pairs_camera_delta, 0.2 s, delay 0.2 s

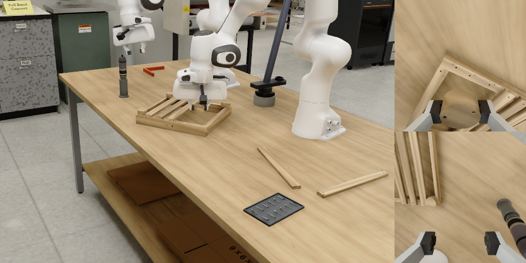R -275 -357 1926, 13 98 16, -89 4 46, 58. L 7 -93 1641, -6 90 44, -99 0 -13, 40. Camera 658, 3 -92 -38

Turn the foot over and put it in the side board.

R: position x=-41 y=-22 z=+27 rotation rx=+12.6 ry=-9.2 rz=+6.0 | L: position x=+18 y=+10 z=+6 rotation rx=-3.3 ry=+1.6 rz=-2.0 grip=-10
